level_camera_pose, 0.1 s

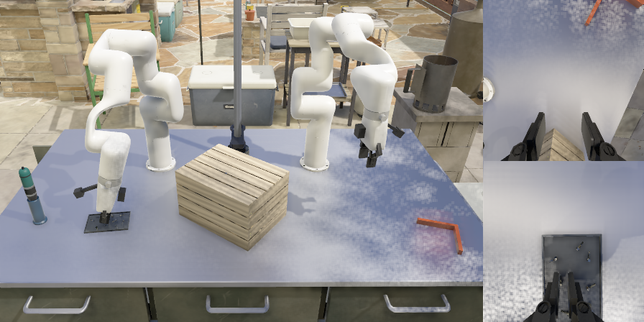R -468 932 1124, -26 97 -3, -11 0 99, 11. L 419 727 1183, 0 100 0, 18 0 -98, 50. Camera 976, 0 53 85, 100 0 0
R383733531474597497489500599011 L605682546500600500518500402050

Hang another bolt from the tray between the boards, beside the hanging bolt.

R383734531
